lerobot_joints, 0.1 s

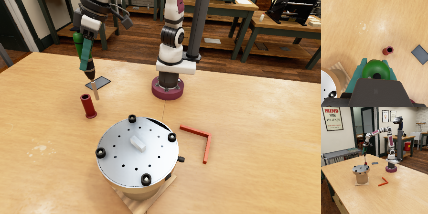R joints 28 2 108 -38 66 39, 302 -236 299, 11 -37 -92, -97 -26 -1, 35. Camera 715 33 552, -72 -6 -69, -13 99 5
{"j1.pos": 27.7, "j2.pos": 1.6, "j3.pos": 107.9, "j4.pos": -37.6, "j5.pos": 65.7, "j6.pos": 38.5, "grip.pos": 43}

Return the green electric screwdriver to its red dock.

{"j1.pos": 34.5, "j2.pos": 3.8, "j3.pos": 108.8, "j4.pos": -38.8, "j5.pos": 63.1, "j6.pos": 43.0, "grip.pos": 31}
